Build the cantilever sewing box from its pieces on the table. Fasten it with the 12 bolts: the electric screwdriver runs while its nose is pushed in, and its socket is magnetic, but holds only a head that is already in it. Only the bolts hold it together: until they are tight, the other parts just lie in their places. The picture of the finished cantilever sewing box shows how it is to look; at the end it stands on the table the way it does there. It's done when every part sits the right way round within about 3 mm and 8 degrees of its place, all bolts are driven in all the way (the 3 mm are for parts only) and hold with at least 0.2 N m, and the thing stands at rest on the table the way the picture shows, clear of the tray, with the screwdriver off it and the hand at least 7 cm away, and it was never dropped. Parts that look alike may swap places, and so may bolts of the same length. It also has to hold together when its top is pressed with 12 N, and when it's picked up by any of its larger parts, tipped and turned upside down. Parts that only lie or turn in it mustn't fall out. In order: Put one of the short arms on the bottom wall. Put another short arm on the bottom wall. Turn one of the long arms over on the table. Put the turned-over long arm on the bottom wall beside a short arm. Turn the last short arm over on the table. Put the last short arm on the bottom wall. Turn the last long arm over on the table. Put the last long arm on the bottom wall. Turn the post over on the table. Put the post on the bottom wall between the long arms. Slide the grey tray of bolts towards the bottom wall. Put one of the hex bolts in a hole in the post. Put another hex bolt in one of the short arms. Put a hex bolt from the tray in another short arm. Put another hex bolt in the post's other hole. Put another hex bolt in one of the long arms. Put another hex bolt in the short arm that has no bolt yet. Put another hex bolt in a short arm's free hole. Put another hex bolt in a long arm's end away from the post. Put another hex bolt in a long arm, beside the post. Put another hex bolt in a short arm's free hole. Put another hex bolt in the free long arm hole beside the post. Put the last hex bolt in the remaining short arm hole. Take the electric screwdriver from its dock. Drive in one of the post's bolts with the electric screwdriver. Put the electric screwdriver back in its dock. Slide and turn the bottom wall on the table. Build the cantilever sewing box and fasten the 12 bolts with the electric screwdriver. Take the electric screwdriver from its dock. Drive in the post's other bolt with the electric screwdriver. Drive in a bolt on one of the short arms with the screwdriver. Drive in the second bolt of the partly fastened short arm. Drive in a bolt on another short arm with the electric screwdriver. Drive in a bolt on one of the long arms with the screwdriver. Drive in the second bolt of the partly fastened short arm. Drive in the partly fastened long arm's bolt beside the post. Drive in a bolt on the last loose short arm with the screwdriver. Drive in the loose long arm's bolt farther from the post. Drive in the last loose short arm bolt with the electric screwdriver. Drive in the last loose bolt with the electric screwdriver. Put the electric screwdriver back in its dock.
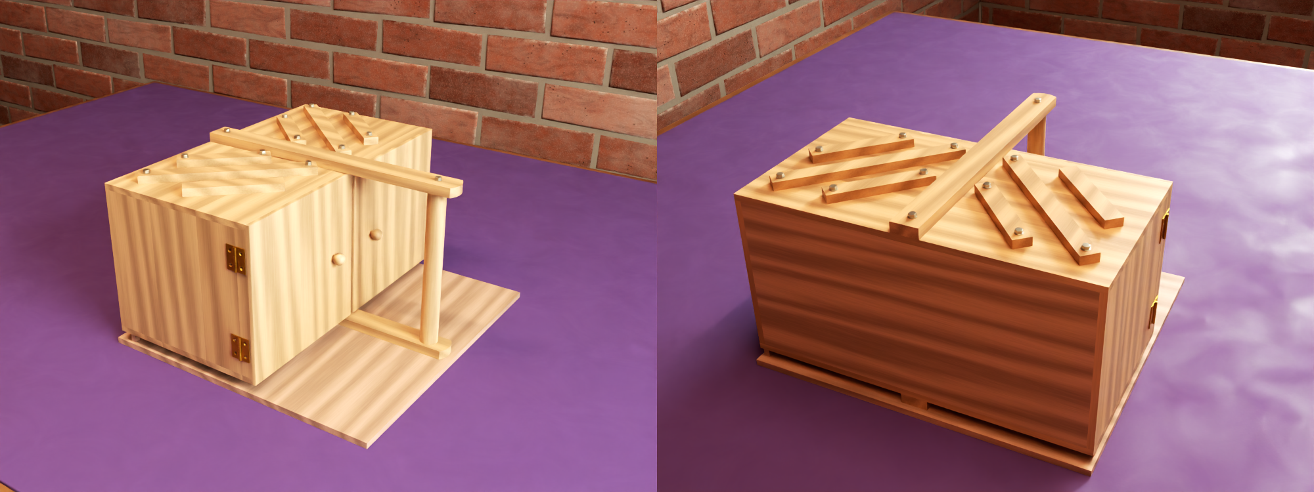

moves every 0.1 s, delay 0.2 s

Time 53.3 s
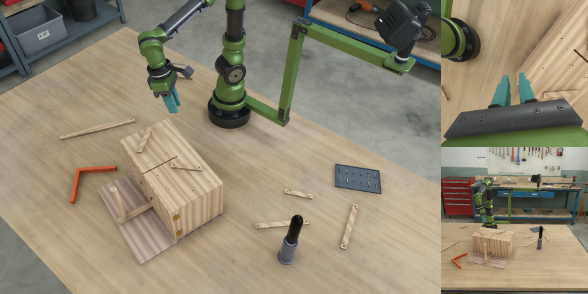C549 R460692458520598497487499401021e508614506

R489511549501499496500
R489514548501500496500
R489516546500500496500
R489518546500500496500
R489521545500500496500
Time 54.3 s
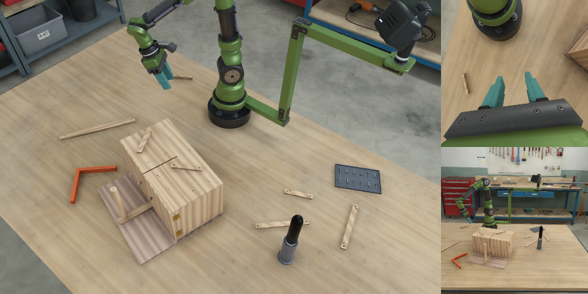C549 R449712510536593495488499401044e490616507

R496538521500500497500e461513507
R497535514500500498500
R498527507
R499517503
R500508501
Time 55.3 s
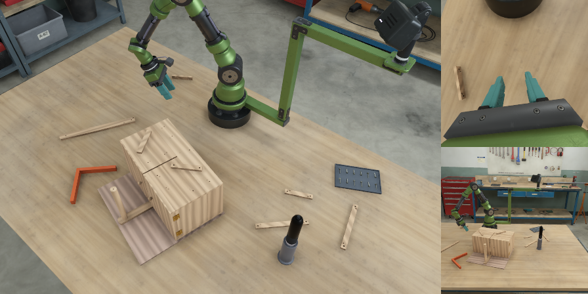C549 R446735523542591494488500401044e469623509

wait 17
R500500504501500502500
R501500509501500505500
R504500517501500508500e512494499
R506500526501500510500
R507500534501500512500e515494503
R509501541502500513500e513495503
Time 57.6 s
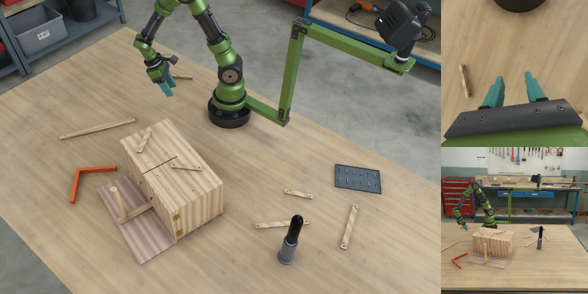C549 R447735528534594496488500401044e472621509

R510504542502500514500e509497504
R510507540502500514500
R508510533502500512500e498502509
R505512526502500510500
R503512517502500507500e491504508
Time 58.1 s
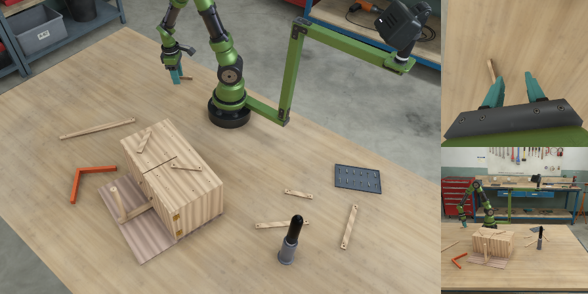C549 R452737549509600498488499401044e478619513

R502510510501500504500
R501507504
R501505501e494503500
hold
hold
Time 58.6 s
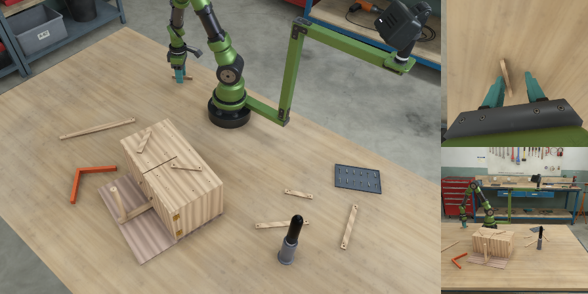C549 R453743556500600500488500401044e473622517

hold
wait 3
R499500499e498501497
R499500497
R500500496e498500494
R499500495
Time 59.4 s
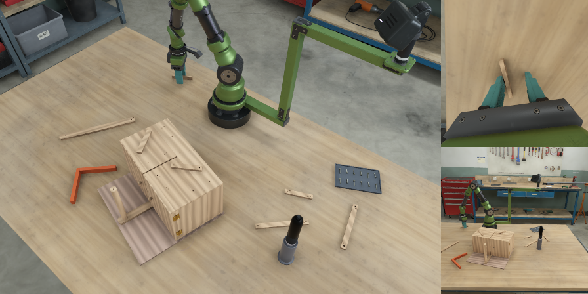C549 R453743556500600500488500401044e473622516

R499500495e498500494
R499500496
R500500497e498500495
hold
R500500499
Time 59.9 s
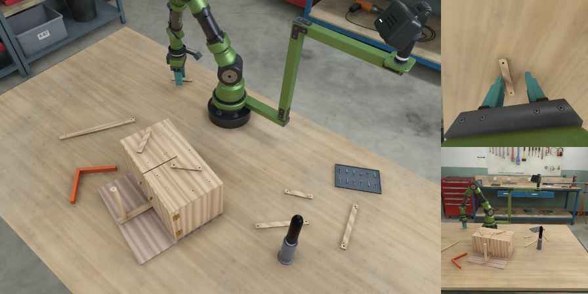C549 R453743553500600500488500401044e472622513

hold
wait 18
R500500503
R501500506500500500482
R501502507
R501504508e492504503
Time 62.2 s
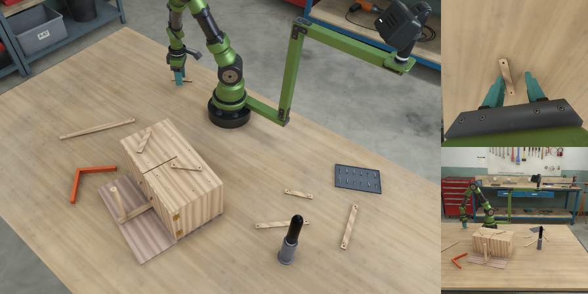C549 R453743554500600500488500401044e471622513

R501505507
R501505505e491505501
R501505502
R500504500e493504498
hold
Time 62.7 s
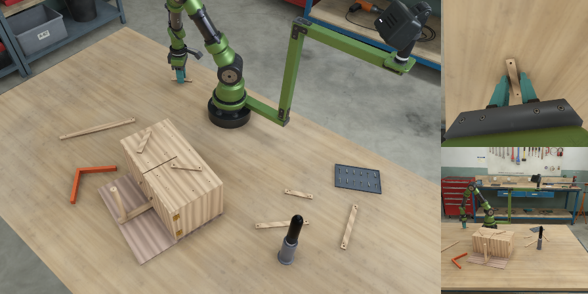C549 R454745557500600500488500401026e467624514

R500501500
hold
R500501500500500500474
hold
hold
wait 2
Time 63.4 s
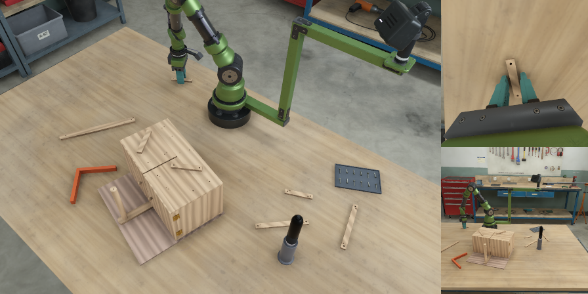C549 R453746557500600500488500401024e466625514

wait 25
R500499500
R500496500
R500489498
R500481496500498500500
R500472493500495500500
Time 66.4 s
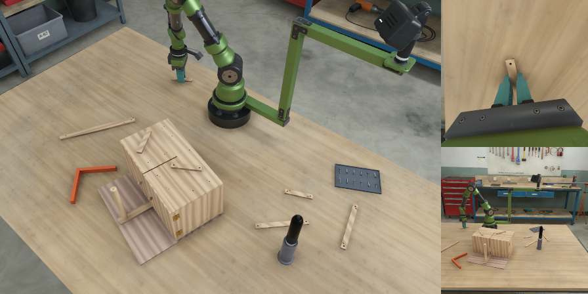C549 R454745557500600500488500401014e467624513

R500465489500493500500
R500462483500490500500
R500463478499488500500
R500466473499487499500
R501469469500487499500e574502532
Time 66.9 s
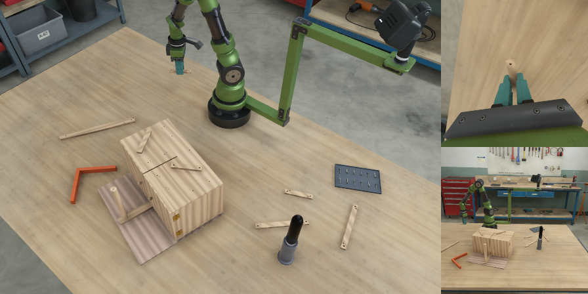C549 R454730552499600500499500400014e486617507

R502470465500486500500
R502470462500487500500
R502472459500487499500
R503476457500487499500
R502479455499487500500
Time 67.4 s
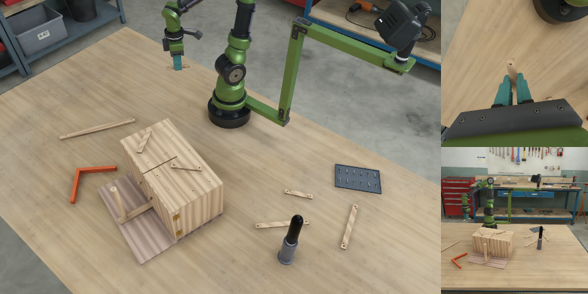C549 R454712535500600500523500403014e521617521

R500481453499488500500
R499483451499488500500
R500484450499488500500
R500486450499488500500
R501487451500488499500
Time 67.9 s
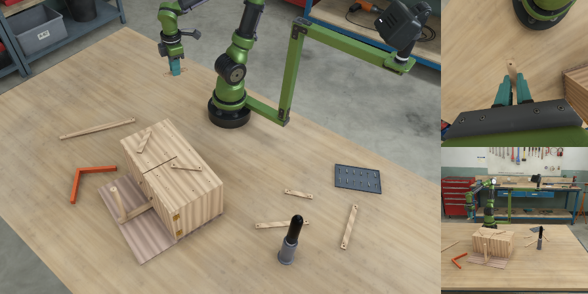C549 R455700508500600500547500412014e527620525

R501489450500488499500
R502490450499488500500
R502492450499488500500
R502493449499487500500
R501494449499487500500
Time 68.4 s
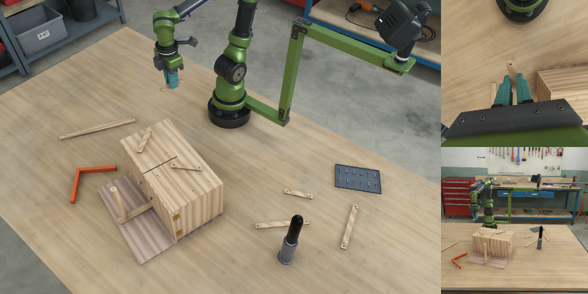C549 R456694482500600501565501424014e518617521

R501495449499487500500
R501497448499486499500
R501499448499485500500
R501503449499483500500
R501507450499482500500
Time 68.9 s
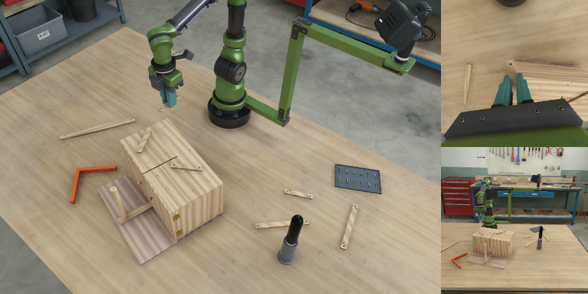C549 R456691457500600501580500440014e508614512

R501510455499481500500
R501513462499482500500
R501515472499485500500
R501515481500489500500
R500513490500494500500
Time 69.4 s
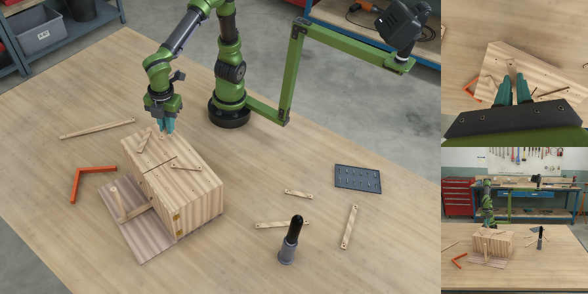C549 R457696431500600500596500472014e496616493

R500508497
R500504500
hold
hold
R500500500
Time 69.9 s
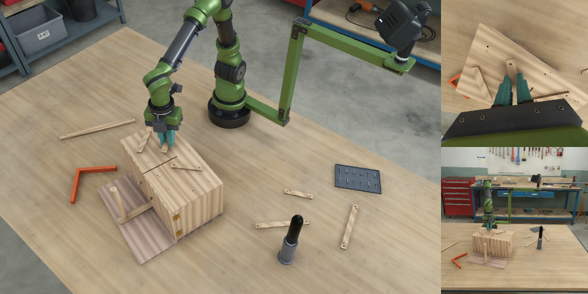C549 R457701428500600500598500480014e494617491

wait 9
R500501500
R500503500
R500504500
R500505500
R500505500
R500504500
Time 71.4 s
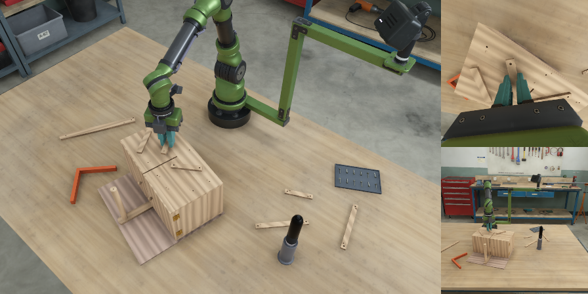C549 R457702428500600500598500479014e494617490

R500503500
R500502500
R500502500
hold
hold
hold
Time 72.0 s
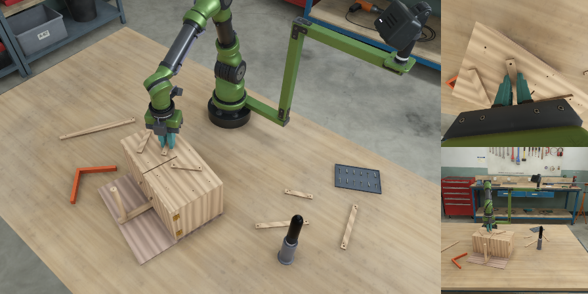C549 R457703428500600500598500479014e494617490

hold
hold
hold
R500502500500500500515
R500501500500500500507
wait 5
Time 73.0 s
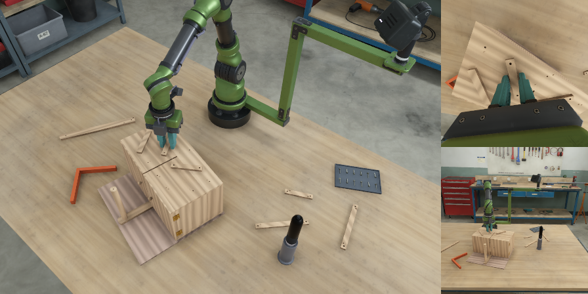C549 R457703428500600500598500479021e494617490

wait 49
R499499501
R499497500
R501492499
R503487499499501500500
R508483496498505501500
R514480493496509501500
R523480489494513502500
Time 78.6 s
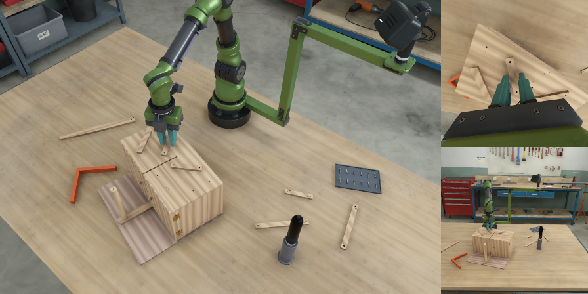C549 R458699428500600499597500478021e495616491

R530484485493516503500
R537491484493516503500
R541498483493516503500
R542503482493515503500
R542507481494514503500
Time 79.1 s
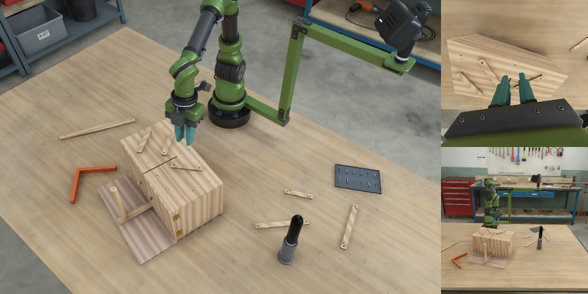C549 R473692420493599488588500453021e501615498

R543510481495513503500
R543512481495512504523
R542513481495512504500
R542514481496512503500
R542515482496511503500
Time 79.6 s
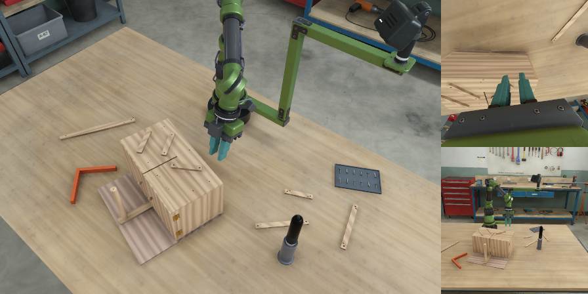C549 R497696410482597481574501433021e503615495

R541514483496511504500
R540515483496511504500
R540517483496511504500
R540518483497511504500
R541517483497512504500
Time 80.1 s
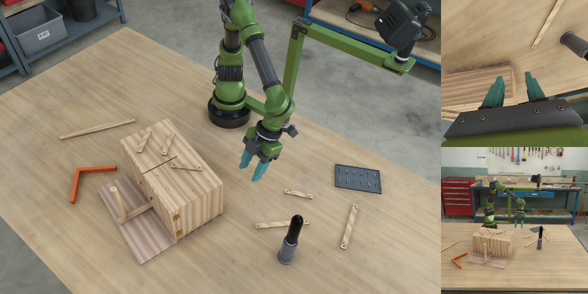C549 R521706400470593480557500418044e508621476

R540517483497512505500
R539518484497513505500e525529464
R538519484497514506500e523536462
R538518484497515507500e527544463
R534515486497515507500e530546469
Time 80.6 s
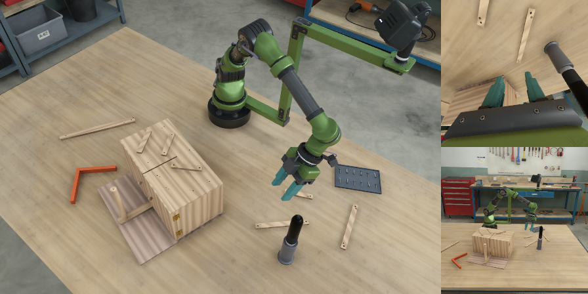C549 R543715391456589484535501406044e522636456

R528512489498515507500e530545477
R520508493498512506500e525538485
R513505496499508504500
R506503498499504502500e507515495
hold
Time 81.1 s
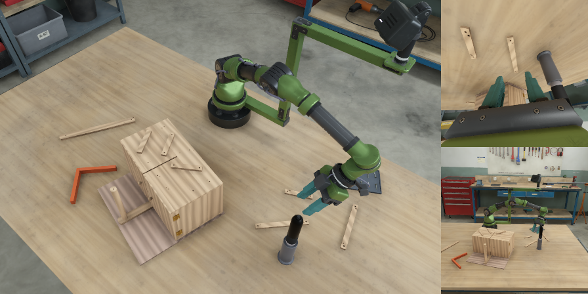C549 R557721386444582494511500401044e537657445

hold
hold
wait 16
R500501500
R501506500
R501513500500500500483e498509495
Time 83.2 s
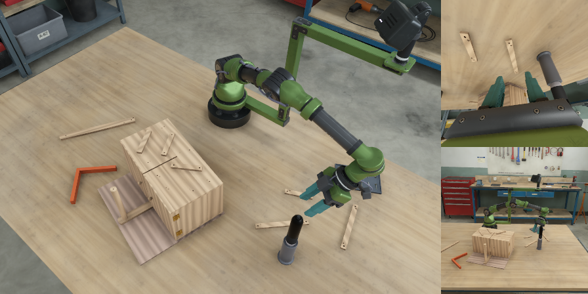C549 R557721386443582494510500401044e537659444

R503522501e496515491
R503528501e496520489
R504532500e496523489
R504530500
R503525500e499518494
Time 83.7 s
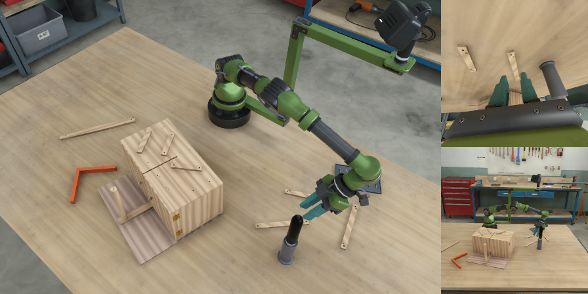C549 R558732386443582494510500401027e535665441

R502519499
R501513499
R501508500
R500505500
R500503500
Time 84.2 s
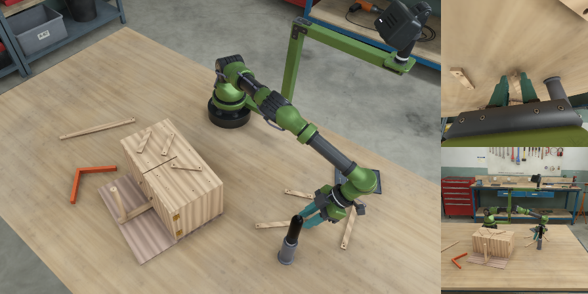C549 R560743386443582494510500401027e535673438

hold
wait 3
R500500500500500500497
R500500500500500500496
R500500500500500500508
R500500500500500500497
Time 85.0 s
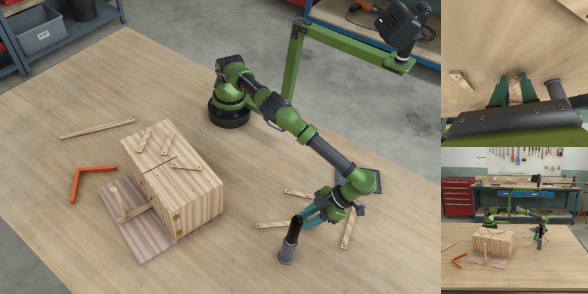C549 R560744386443582494510500401023e535674437

hold
hold
R500500500500500500497
hold
R500500500500500500497
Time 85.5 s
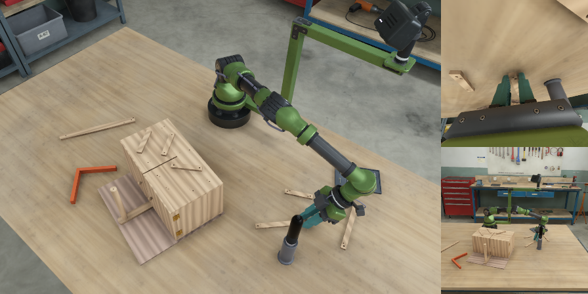C549 R560744386443582494510500401017e535674437

hold
R500500500500500500497
hold
hold
R500500500500500500496
R500500500500500500508
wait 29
R500499500
R500496500
R500489501500501499500
R500481501501501498500
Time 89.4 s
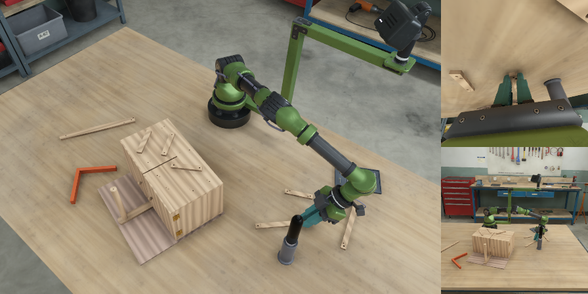C549 R560744386443582494510500401015e536674437

R501472501501503494500
R502465500501506490500
R502460499500508484500
R502458499500510480500e466475499
R502459499499512477500
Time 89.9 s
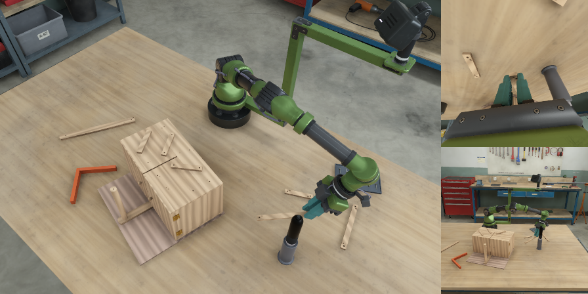C549 R560730386453588498504500400015e532666438

R502462498499513475500
R502466496497513475500
R503471495496513475500
R502475494495513476500
R501478493493513476500e451499504
